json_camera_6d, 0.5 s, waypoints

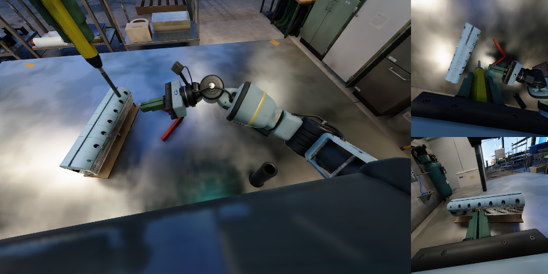R -184 -92 419, -97 23 5, -17 -84 51, 2. L -253 -203 268, 1 52 85, 99 -15 8, 30. Base. Camera 1206, 0 -52 -85
{"right": {"position": [-0.184, -0.092, 0.419], "rotation": [-0.161, -0.490, -0.857, -0.169, -0.841, 0.513], "gripper": 0.002}, "left": {"position": [-0.253, -0.203, 0.268], "rotation": [-0.165, -0.841, 0.516, 0.986, -0.145, 0.078], "gripper": 0.030}, "base": [0.000, 0.000, 0.000]}

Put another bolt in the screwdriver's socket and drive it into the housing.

{"right": {"position": [-0.184, -0.091, 0.419], "rotation": [-0.161, -0.490, -0.857, -0.169, -0.842, 0.513], "gripper": 0.000}, "left": {"position": [-0.198, -0.202, 0.260], "rotation": [-0.165, -0.840, 0.517, 0.986, -0.146, 0.077], "gripper": 0.000}, "base": [0.000, 0.000, 0.000]}
